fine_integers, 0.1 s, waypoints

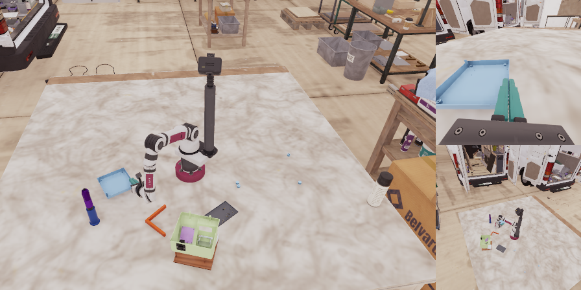R 277 -175 54, -32 -89 -34, -92 37 -11, 1. Camera 1042 869 1292, -65 -43 -63, -57 82 3
27729,-17490,5394,10665,-17203,8838,148

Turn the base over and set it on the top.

31005,-18754,13846,8974,-21599,10011,0
